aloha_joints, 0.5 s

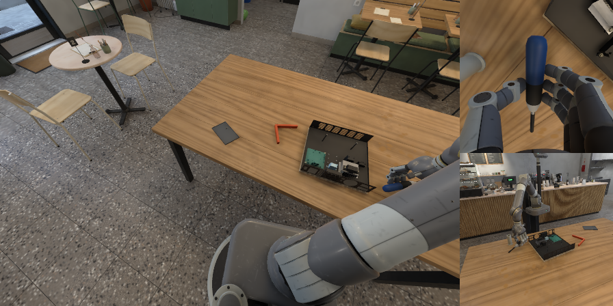R joints 55 44 7 84 -21 59 -86, 472 -491 73, 3 -2 -100, 92 40 2, 26, tips 0 -29 175, 30 21 177, 0 20 178, -30 20 178. Torso joints 684. Base. Head 12 56. Camera 10 171 782, 55 12 -83, 21 -98 0
[0.961, 0.774, 0.126, 1.464, -0.374, 1.025, -1.498, 0.17, 0.000, -0.029, 0.175, 0.030, 0.021, 0.177, 0.000, 0.020, 0.178, -0.030, 0.020, 0.178, 0.684, 0.000, 0.000, 0.000, 0.209, 0.977]

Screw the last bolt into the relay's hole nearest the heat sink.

[0.925, 0.652, 0.136, 1.368, -0.427, 1.365, -1.591, 0.08, 0.000, -0.006, 0.167, 0.030, 0.008, 0.173, 0.000, 0.006, 0.173, -0.030, 0.007, 0.173, 0.684, 0.000, 0.000, 0.000, 0.209, 0.977]
